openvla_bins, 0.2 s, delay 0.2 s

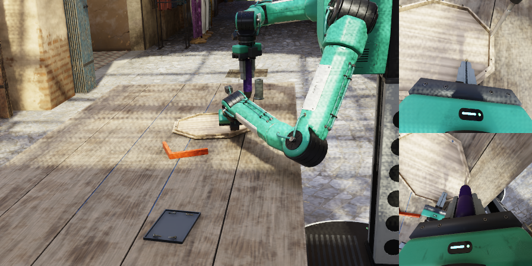R 186 -222 1943, 5 95 31, 81 -22 54, 33. L 128 -21 1893, 4 37 93, 100 -4 -2, 2. Base. Camera 589, -5 -95 -31

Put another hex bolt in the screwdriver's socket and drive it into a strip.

128 128 128 128 128 128 54 128 128 128 128 128 128 0 128 128 128
